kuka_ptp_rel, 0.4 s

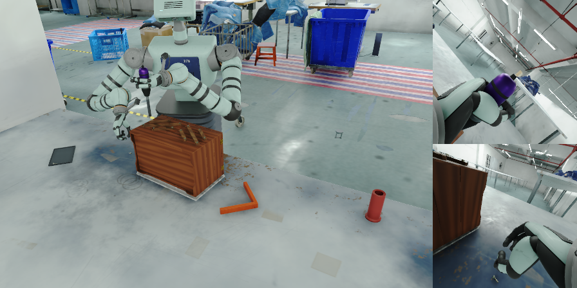R joints 29 48 -24 132 53 -96 111, 489 -174 84, 18 42 -89, 94 -33 4, 4, tips 15 27 90, 15 52 92, 5 37 62. L joints 62 18 -28 113 27 -62 144, 567 -79 373, 27 -96 8, -96 -26 5, 0, tips 11 -38 96, 17 -26 97, 5 -37 69. Torso joints 179. Base. Camera 1683 390 750, -86 -13 -49, -13 99 -4

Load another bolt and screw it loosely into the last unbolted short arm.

R: PTP_REL {A1 -5.58, A2 -4.50, A3 -4.00, A4 -0.98, A5 -8.08, A6 -10.15, A7 10.01}
L: SET_index({index_x 0.7, index_y 1.0, index_z -2.0})
